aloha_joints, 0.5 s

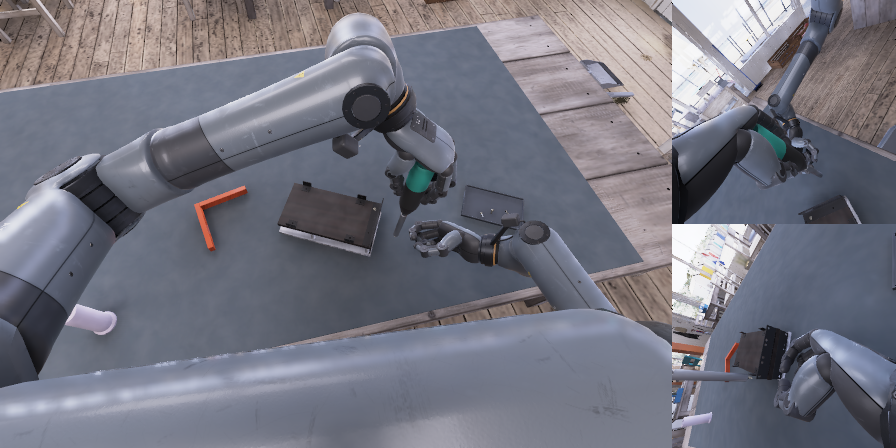R joints -29 36 -1 113 98 -56 30, 356 -202 77, -10 99 -13, 84 1 -55, 1, tips 18 34 107, 25 58 108, 6 44 74, -13 40 66. L joints 58 21 -56 114 78 -77 -17, 367 -164 276, -2 1 -100, 34 94 0, 25, tips 17 -26 123, 25 -68 125, 6 -68 124, -14 -61 121. Torso joints 714. Base. Camera 113 -9 689, 45 -6 -89, -13 -99 0
[1.008, 0.365, -0.976, 1.984, 1.366, -1.337, -0.297, 0.26, 0.017, -0.026, 0.123, 0.025, -0.068, 0.125, 0.006, -0.068, 0.124, -0.014, -0.061, 0.121, -0.503, 0.626, -0.021, 1.965, 1.716, -0.976, 0.517, 0.01, 0.018, 0.034, 0.107, 0.025, 0.058, 0.108, 0.006, 0.044, 0.074, -0.013, 0.040, 0.066, 0.714, 0.000, 0.000, 0.000]

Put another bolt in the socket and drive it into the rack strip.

[0.880, 0.510, -0.990, 2.158, 1.001, -1.284, 0.203, 0.11, 0.023, -0.066, 0.106, 0.023, -0.044, 0.116, 0.006, -0.052, 0.117, -0.014, -0.061, 0.121, -0.520, 0.743, -0.174, 2.232, 0.962, -0.813, 0.768, 0.03, 0.018, 0.033, 0.107, 0.025, 0.060, 0.108, 0.006, 0.044, 0.075, -0.013, 0.040, 0.066, 0.715, 0.000, 0.000, 0.000]
